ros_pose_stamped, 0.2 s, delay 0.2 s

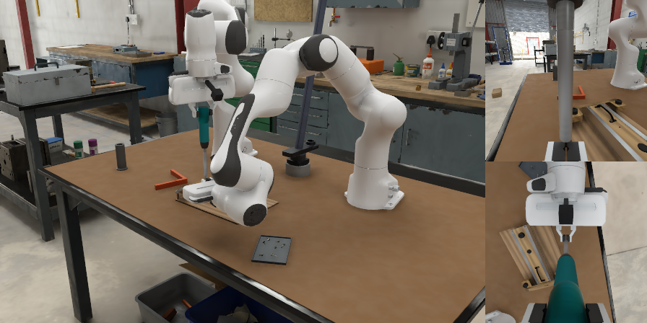R 559 79 366, 0 0 -100, 97 -26 0, 35. L 562 88 148, -26 -97 0, -97 26 -1, 2. Camera 1456 1134 686, -67 -67 -33, -70 71 -1
right_pose: {position: {x: 0.5595, y: 0.0791, z: 0.3665}, orientation: {x: 0.793, y: 0.610, z: 0.002, w: 0.001}}
right_gripper: {position: 0.0346}
left_pose: {position: {x: 0.5624, y: 0.0882, z: 0.1485}, orientation: {x: 0.427, y: -0.562, z: 0.432, w: 0.561}}
left_gripper: {position: 0.0019}

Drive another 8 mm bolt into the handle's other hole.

right_pose: {position: {x: 0.5594, y: 0.0790, z: 0.3652}, orientation: {x: 0.793, y: 0.610, z: 0.001, w: 0.001}}
right_gripper: {position: 0.0002}
left_pose: {position: {x: 0.5637, y: 0.0881, z: 0.1552}, orientation: {x: 0.426, y: -0.561, z: 0.433, w: 0.562}}
left_gripper: {position: 0.0000}
